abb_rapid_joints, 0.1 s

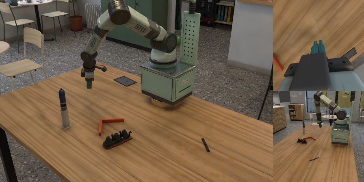R joints 4 51 -40 116 42 22 -36, 330 -328 121, -9 -25 -97, -55 -80 25, 6. Camera 1294 985 883, -65 -62 -45, -69 73 -1
MoveAbsJ [3.7,50.8,-39.8,116.5,42.0,22.3,-36.2], vmax, fine, tool0;
g_MoveTo 6.0;

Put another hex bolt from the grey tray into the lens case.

MoveAbsJ [-1.8,51.8,-39.9,112.1,37.7,26.7,-39.3], vmax, fine, tool0;
g_MoveTo 0.0;
